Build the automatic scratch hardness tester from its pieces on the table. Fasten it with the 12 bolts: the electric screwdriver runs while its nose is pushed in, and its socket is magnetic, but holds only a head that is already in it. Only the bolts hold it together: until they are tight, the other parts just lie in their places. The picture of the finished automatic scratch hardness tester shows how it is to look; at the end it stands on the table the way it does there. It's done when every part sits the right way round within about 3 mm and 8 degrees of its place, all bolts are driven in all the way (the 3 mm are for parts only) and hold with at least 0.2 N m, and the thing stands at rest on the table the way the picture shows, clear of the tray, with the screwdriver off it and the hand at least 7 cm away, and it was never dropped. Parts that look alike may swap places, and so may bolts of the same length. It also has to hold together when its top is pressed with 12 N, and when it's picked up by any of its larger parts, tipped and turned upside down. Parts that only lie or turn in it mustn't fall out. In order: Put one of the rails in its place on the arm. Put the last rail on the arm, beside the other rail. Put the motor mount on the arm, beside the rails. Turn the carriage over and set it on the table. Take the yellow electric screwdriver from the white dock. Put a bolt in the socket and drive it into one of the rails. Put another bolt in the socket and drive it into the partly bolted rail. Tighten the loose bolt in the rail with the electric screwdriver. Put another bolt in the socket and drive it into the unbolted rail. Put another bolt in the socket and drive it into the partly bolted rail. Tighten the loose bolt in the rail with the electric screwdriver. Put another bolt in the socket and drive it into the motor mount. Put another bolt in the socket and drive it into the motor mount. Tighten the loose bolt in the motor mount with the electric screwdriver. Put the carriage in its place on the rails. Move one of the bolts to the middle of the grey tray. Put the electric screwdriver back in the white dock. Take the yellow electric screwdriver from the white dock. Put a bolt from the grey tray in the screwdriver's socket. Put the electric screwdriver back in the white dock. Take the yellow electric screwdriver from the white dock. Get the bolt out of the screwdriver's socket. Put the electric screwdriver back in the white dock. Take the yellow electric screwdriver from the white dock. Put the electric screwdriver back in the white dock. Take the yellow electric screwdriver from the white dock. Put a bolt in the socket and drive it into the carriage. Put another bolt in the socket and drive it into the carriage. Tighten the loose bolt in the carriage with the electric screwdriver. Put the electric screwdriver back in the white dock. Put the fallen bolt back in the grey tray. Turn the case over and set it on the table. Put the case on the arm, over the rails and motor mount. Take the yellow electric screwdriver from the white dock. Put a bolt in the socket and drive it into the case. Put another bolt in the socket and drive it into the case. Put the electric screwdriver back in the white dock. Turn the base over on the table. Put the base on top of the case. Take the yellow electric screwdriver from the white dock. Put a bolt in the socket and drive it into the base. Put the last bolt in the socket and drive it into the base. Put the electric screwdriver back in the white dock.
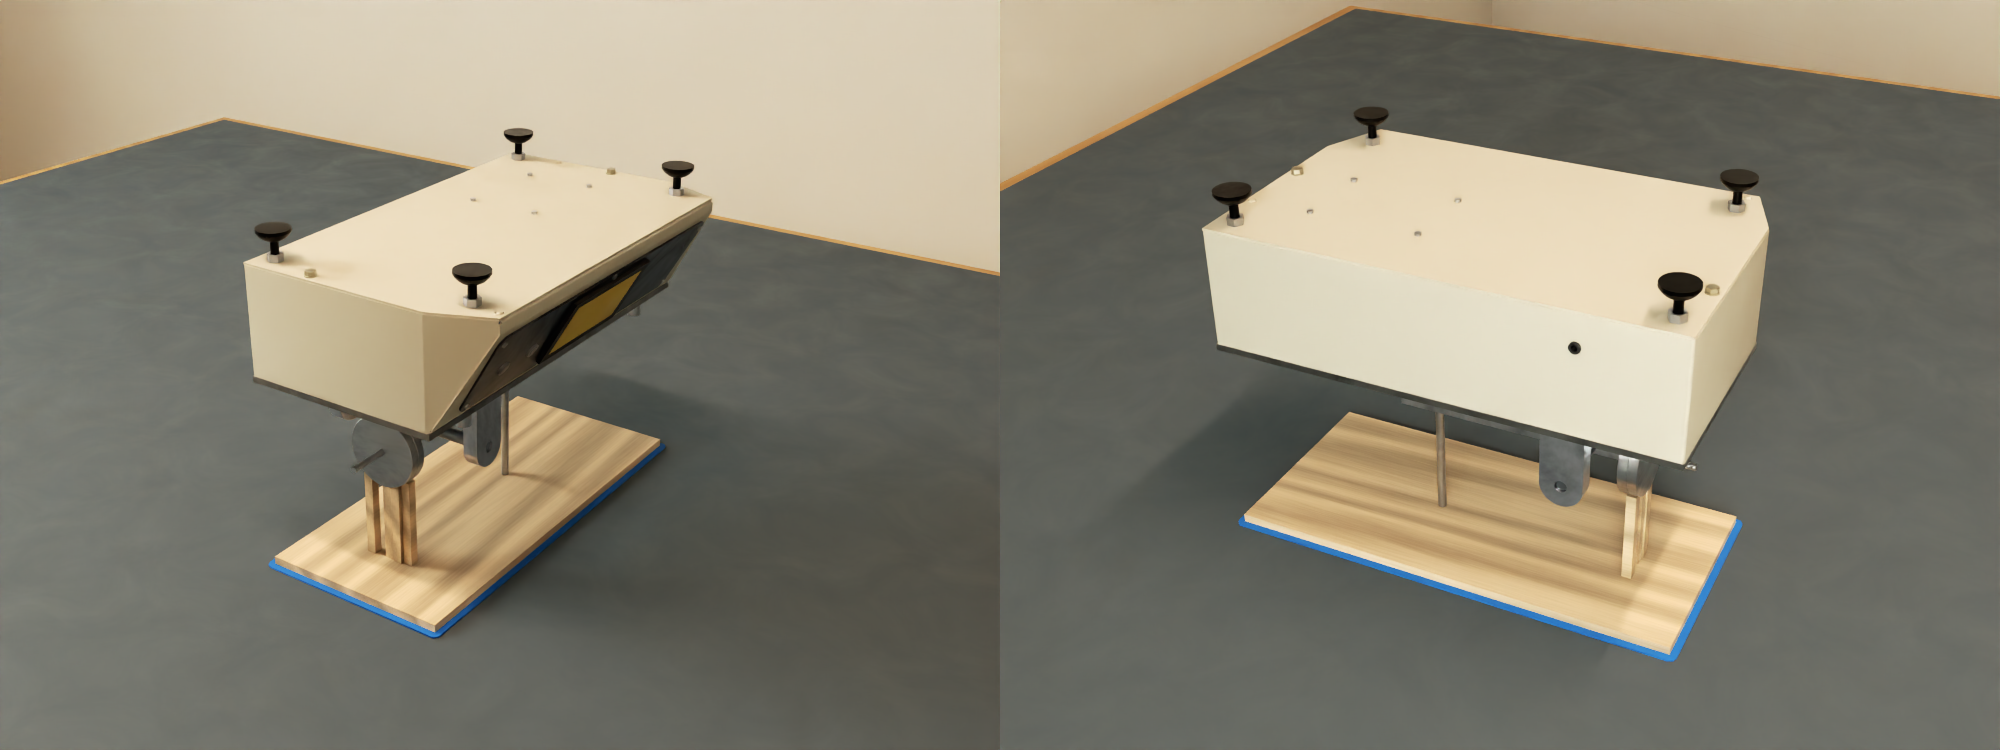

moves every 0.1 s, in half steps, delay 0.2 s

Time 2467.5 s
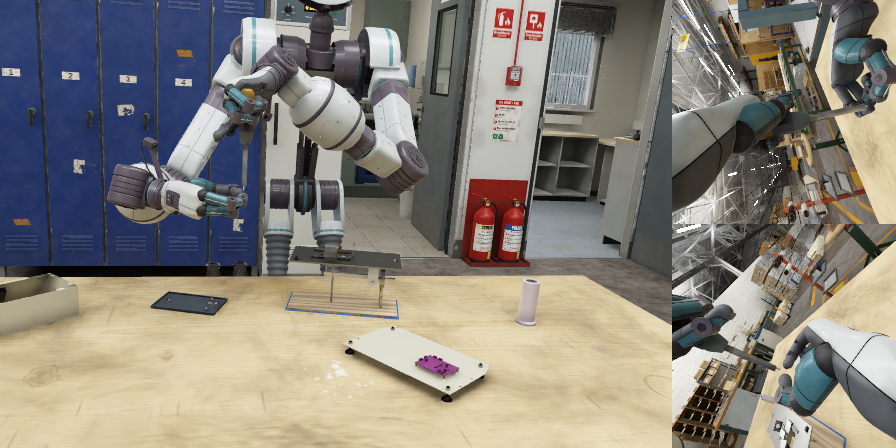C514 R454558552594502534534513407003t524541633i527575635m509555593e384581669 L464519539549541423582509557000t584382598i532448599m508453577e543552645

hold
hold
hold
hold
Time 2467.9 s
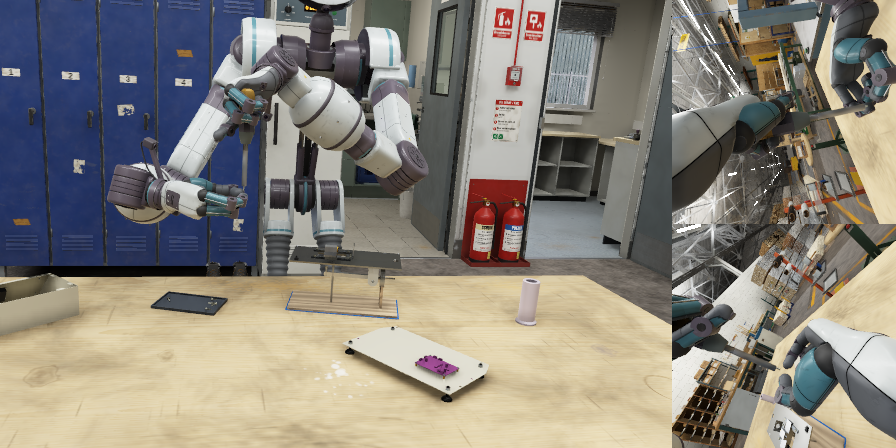C514 R454558552594502534534513407003t524541633i527575635m509555593e384581669 L464519539549541423582509557000t584382598i532448599m508453577e543552645

hold
hold
hold
hold
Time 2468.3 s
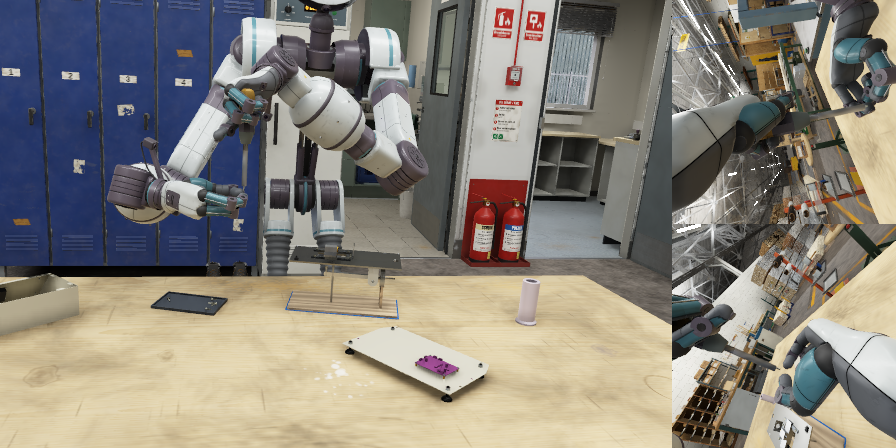C514 R454558552594502534534513407003t524541633i527575635m509555593e384581669 L464519539549541423582509557000t584382598i532448599m508453577e543552645

hold
hold
hold
hold
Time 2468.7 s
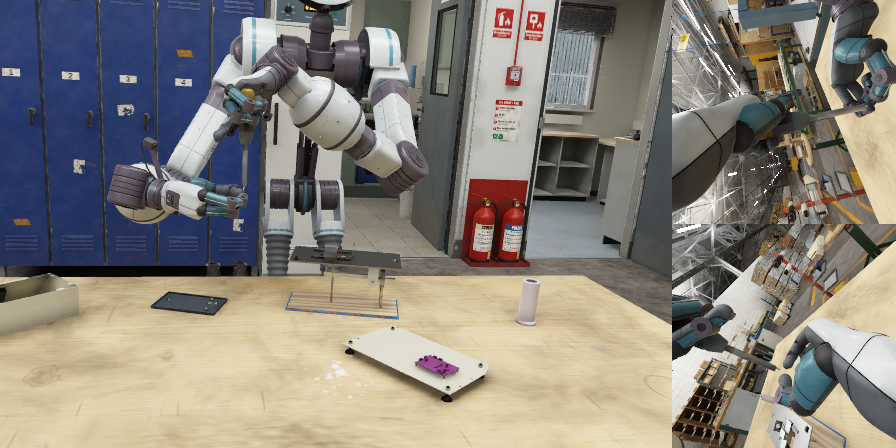C514 R454558552594502534534513407003t524541633i527575635m509555593e384581669 L464519539549541423582509557000t584382598i532448599m508453577e543552645

hold
hold
hold
hold
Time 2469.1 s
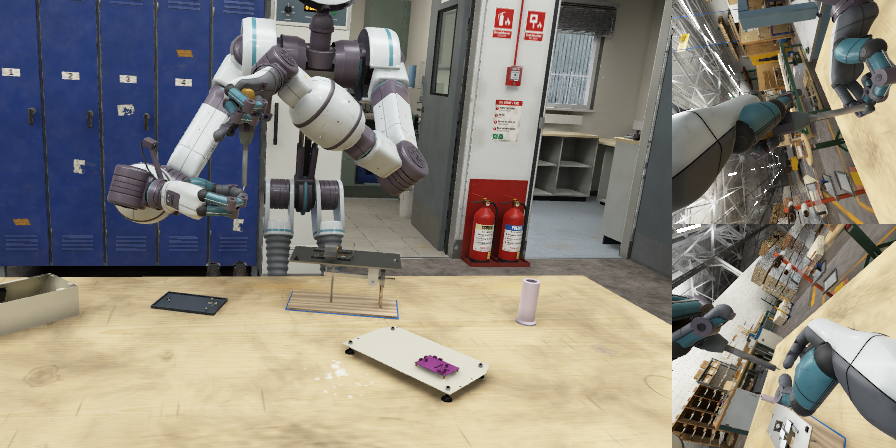C514 R454558552594502534534513407003t524541633i527575635m509555593e384581669 L464519539549541423582509557000t584382598i532448599m508453577e543552645

hold
hold
hold
hold
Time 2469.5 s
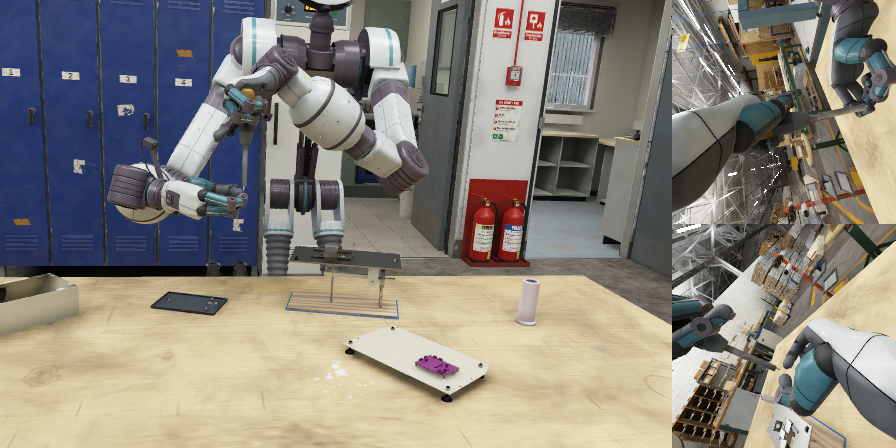C514 R454558552594502534534513407003t524541633i527575635m509555593e384581669 L464519539549541423582509557000t584382598i532448599m508453577e543552645

hold
hold
hold
hold
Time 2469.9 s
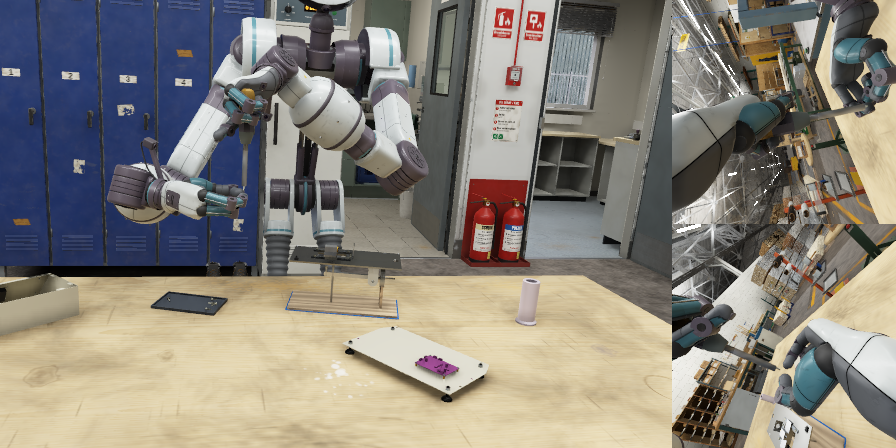C514 R454558552594502534534513407003t524541633i527575635m509555593e384581669 L464519539549541423582509557000t584382598i532448599m508453577e543552645

hold
hold
hold
hold
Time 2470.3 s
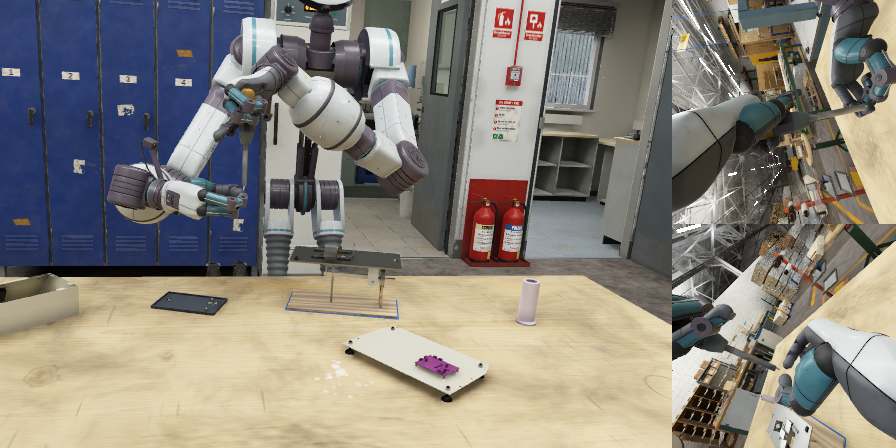C514 R454558552594502534534513407003t524541633i527575635m509555593e384581669 L464519539549541423582509557000t584382598i532448599m508453577e543552645

hold
hold
hold
hold
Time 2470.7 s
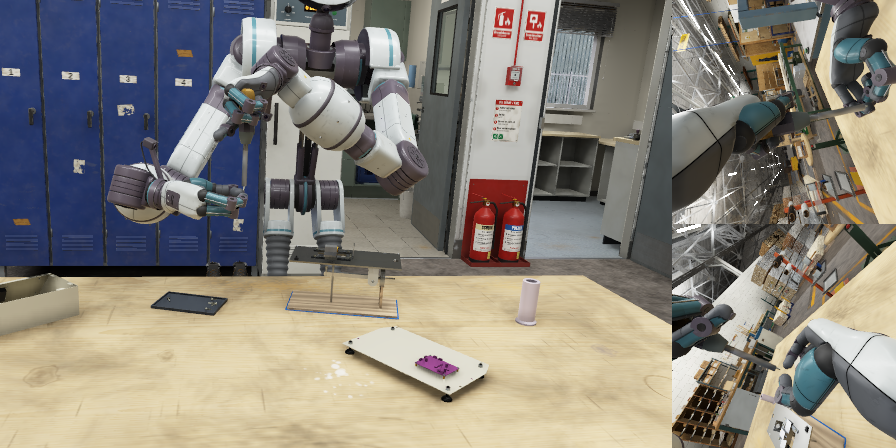C514 R454558552594502534534513407003t524541633i527575635m509555593e384581669 L464519539549541423582509557000t584382598i532448599m508453577e543552645

hold
hold
hold
hold
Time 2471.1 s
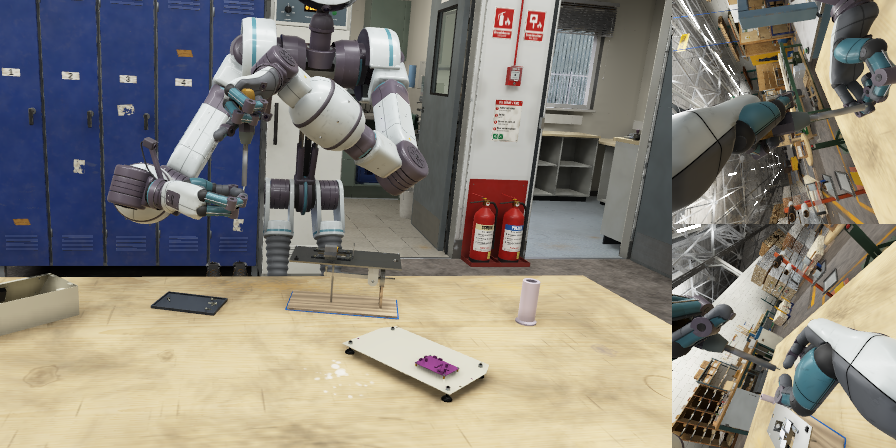C514 R454558552594502534534513407003t524541633i527575635m509555593e384581669 L464519539549541423582509557000t584382598i532448599m508453577e543552645

hold
hold
hold
hold
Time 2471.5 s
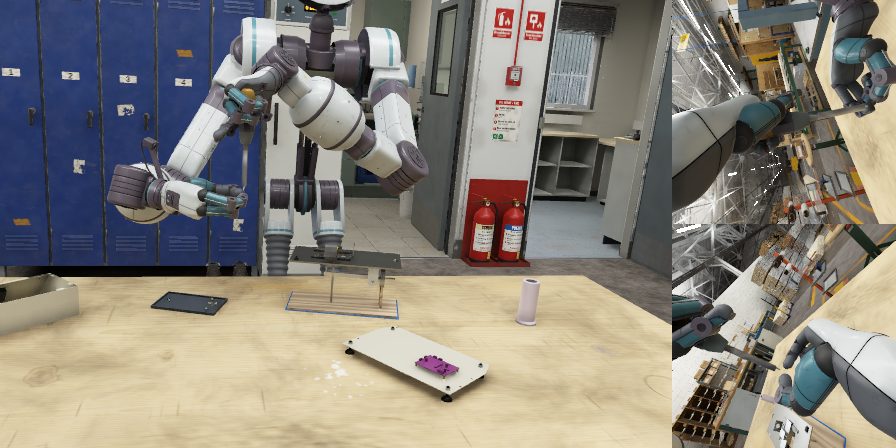C514 R454558552594502534534513407003t524541633i527575635m509555593e384581669 L464519539549541423582509557000t584382598i532448599m508453577e543552645

hold
hold
hold
hold
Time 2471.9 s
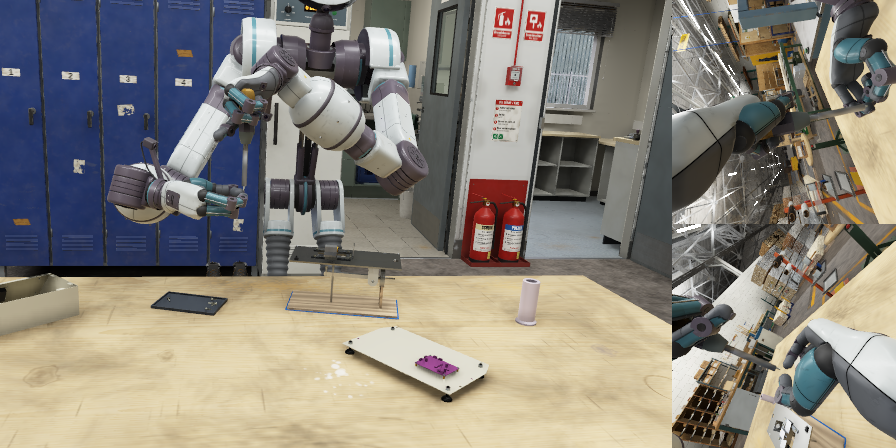C514 R454558552594502534534513407003t524541633i527575635m509555593e384581669 L464519539549541423582509557000t584382598i532448599m508453577e543552645

hold
hold
hold
hold
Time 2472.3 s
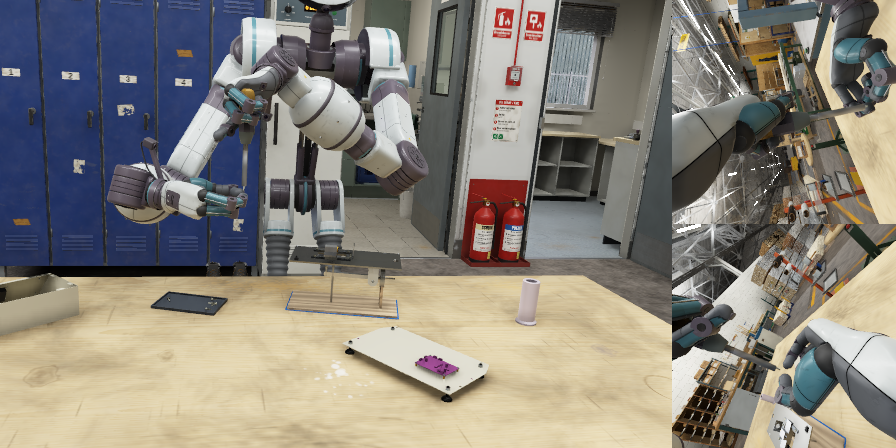C514 R454558552594502534534513407003t524541633i527575635m509555593e384581669 L464519539549541423582509557000t584382598i532448599m508453577e543552645

hold
hold
hold
hold
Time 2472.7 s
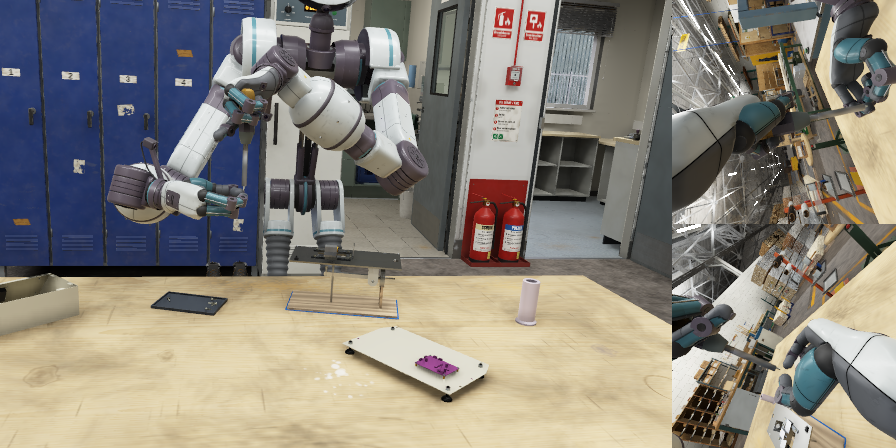C514 R454558552594502534534513407003t524541633i527575635m509555593e384581669 L464519539549541423582509557000t584382598i532448599m508453577e543552645

hold
hold
hold
hold
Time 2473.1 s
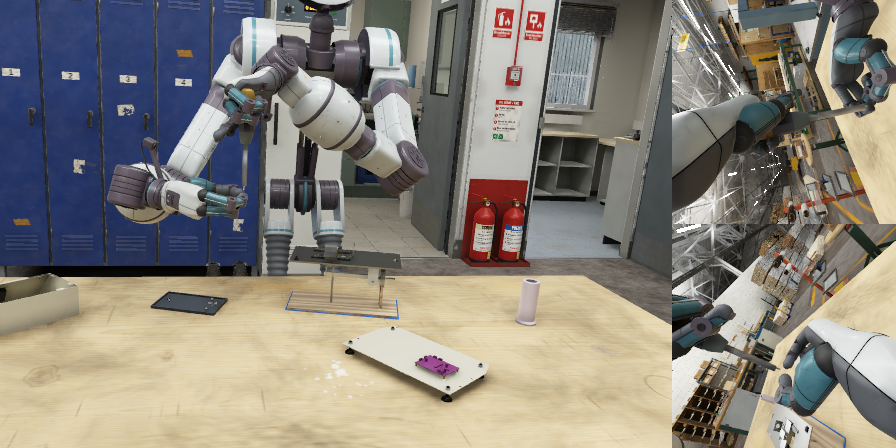C514 R454558552594502534534513407003t524541633i527575635m509555593e384581669 L464519539549541423582509557000t584382598i532448599m508453577e543552645

hold
hold
hold
hold
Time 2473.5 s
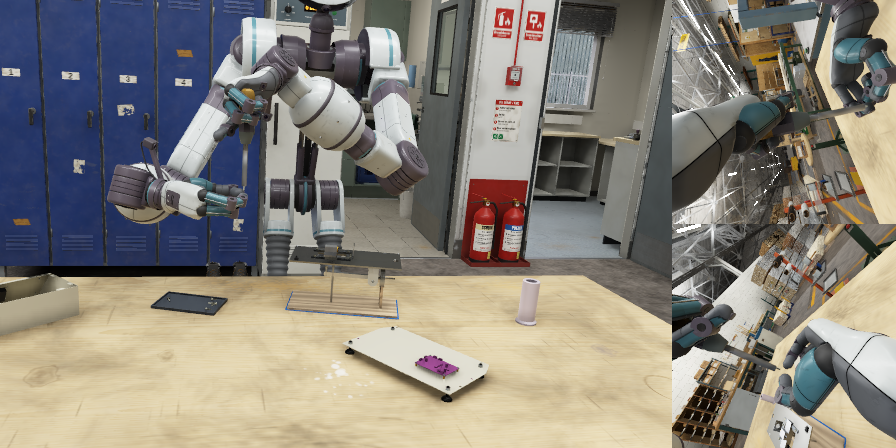C514 R454558552594502534534513407003t524541633i527575635m509555593e384581669 L464519539549541423582509557000t584382598i532448599m508453577e543552645

hold
hold
hold
hold
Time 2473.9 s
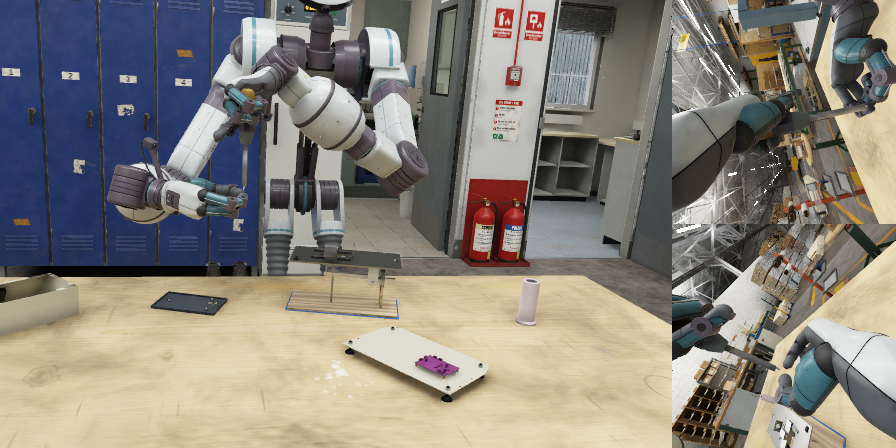C514 R454558552594502534534513407003t524541633i527575635m509555593e384581669 L464519539549541423582509557000t584382598i532448599m508453577e543552645

hold
hold
hold
hold
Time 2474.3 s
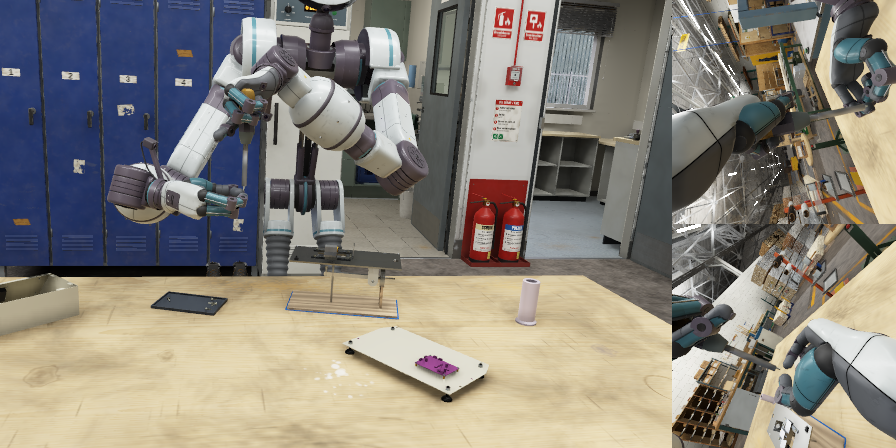C514 R454558552594502534534513407003t524541633i527575635m509555593e384581669 L464519539549541423582509557000t584382598i532448599m508453577e543552645

hold
hold
hold
hold
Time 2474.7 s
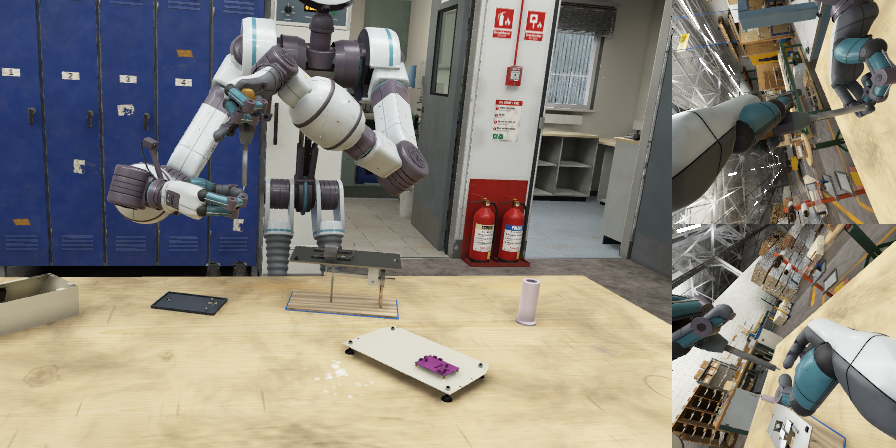C514 R454558552594502534534513407003t524541633i527575635m509555593e384581669 L464519539549541423582509557000t584382598i532448599m508453577e543552645

hold
hold
hold
hold
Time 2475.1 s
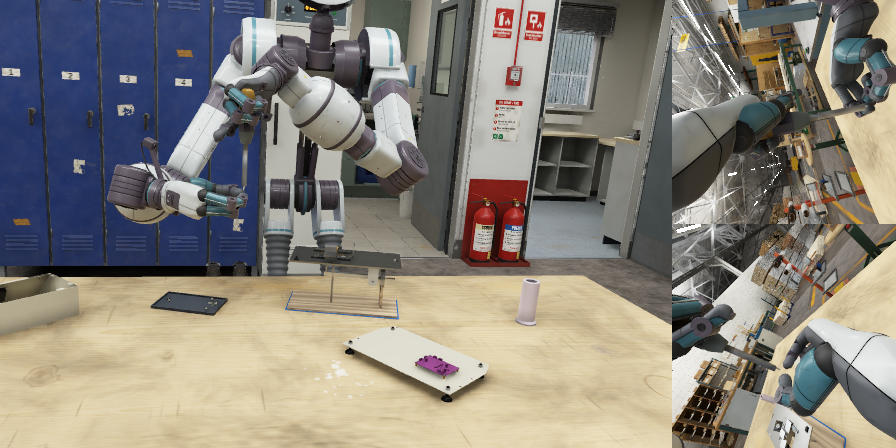C514 R454558552594502534534513407003t524541633i527575635m509555593e384581669 L464519539549541423582509557000t584382598i532448599m508453577e543552645

hold
hold
hold
hold
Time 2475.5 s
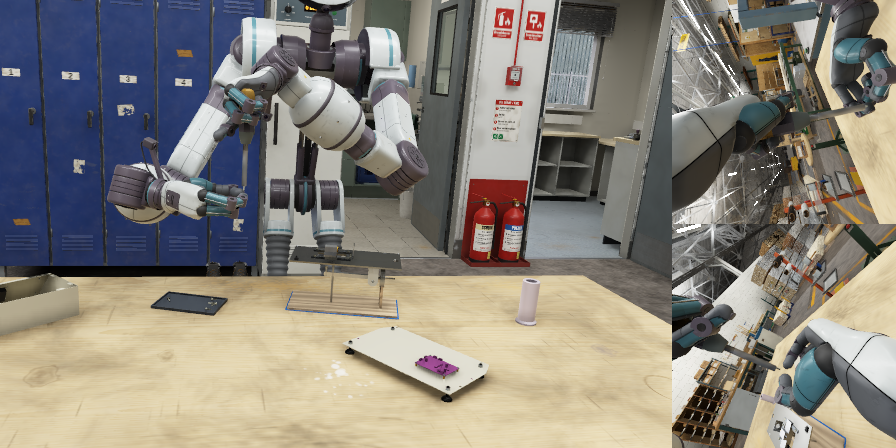C514 R454558552594502534534513407003t524541633i527575635m509555593e384581669 L464519539549541423582509557000t584382598i532448599m508453577e543552645

hold
hold
hold
hold
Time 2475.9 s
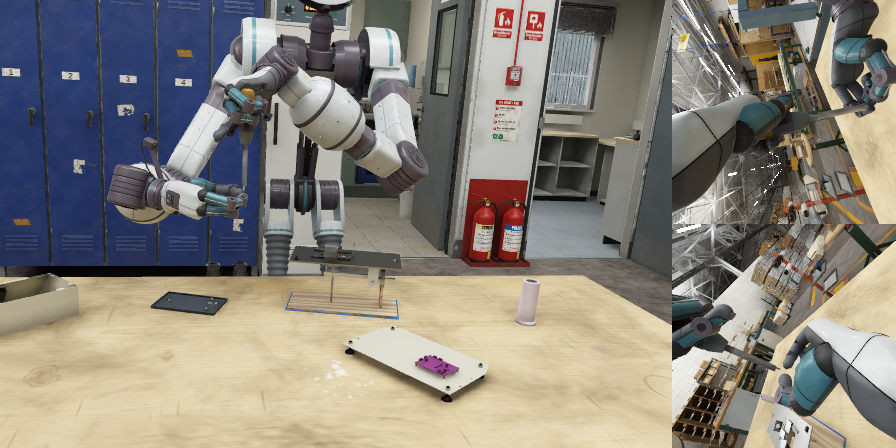C514 R454558552594502534534513407003t524541633i527575635m509555593e384581669 L464519539549541423582509557000t584382598i532448599m508453577e543552645

hold
hold
hold
hold
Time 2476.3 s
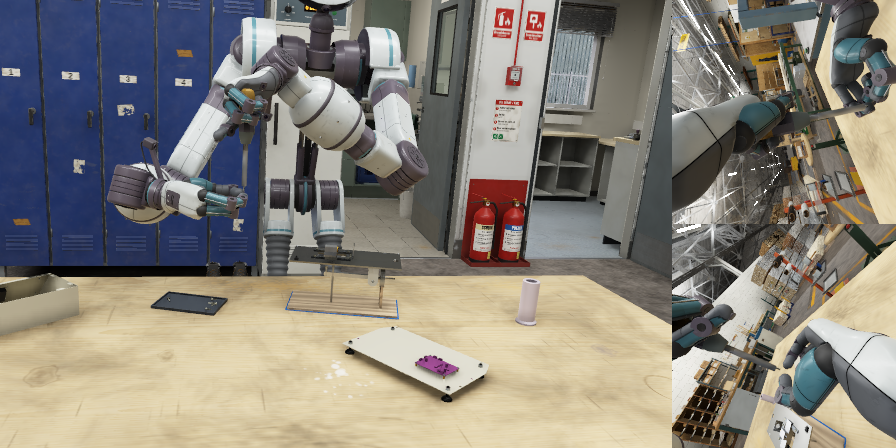C514 R454558552594502534534513407003t524541633i527575635m509555593e384581669 L464519539549541423582509557000t584382598i532448599m508453577e543552645

hold
hold
hold
hold
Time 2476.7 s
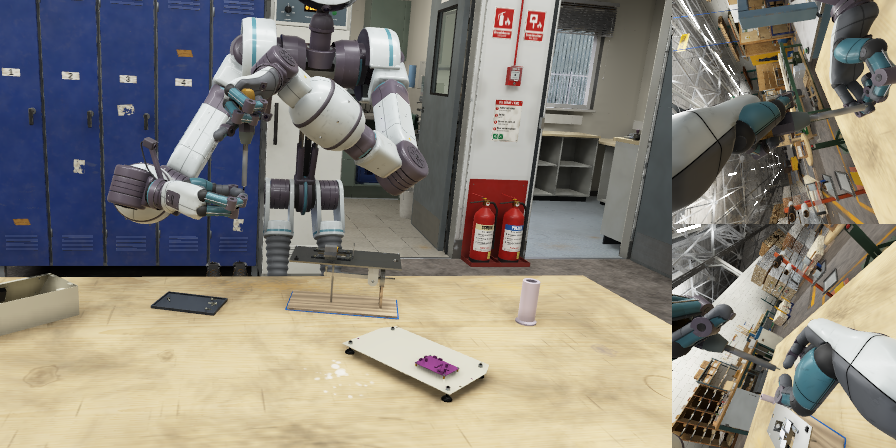C514 R454558552594502534534513407003t524541633i527575635m509555593e384581669 L464519539549541423582509557000t584382598i532448599m508453577e543552645

hold
hold
hold
hold
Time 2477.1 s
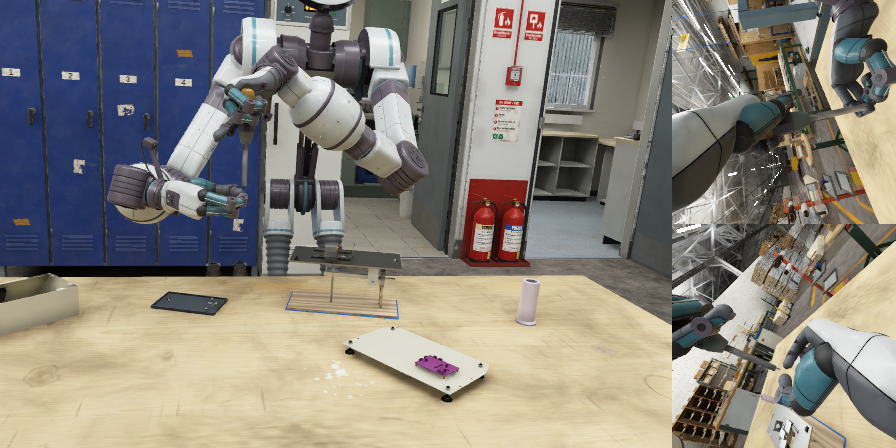C514 R454558552594502534534513407003t524541633i527575635m509555593e384581669 L464519539549541423582509557000t584382598i532448599m508453577e543552645

hold
hold
hold
hold
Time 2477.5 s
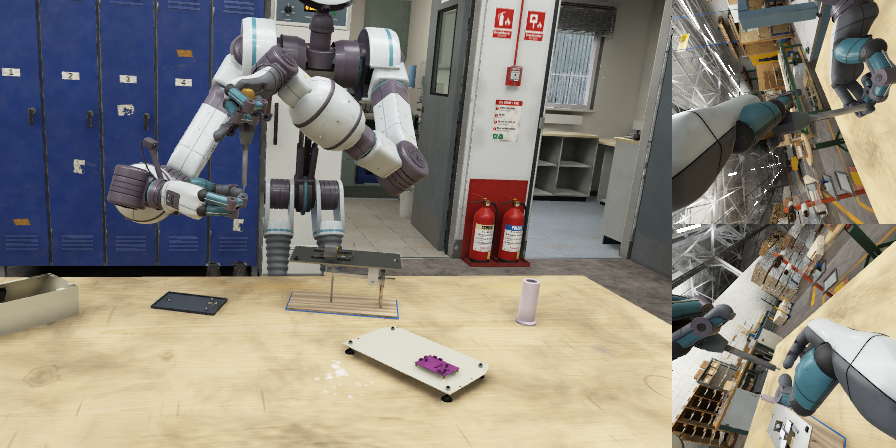C514 R454558552594502534534513407003t524541633i527575635m509555593e384581669 L464519539549541423582509557000t584382598i532448599m508453577e543552645

hold
hold
hold
hold
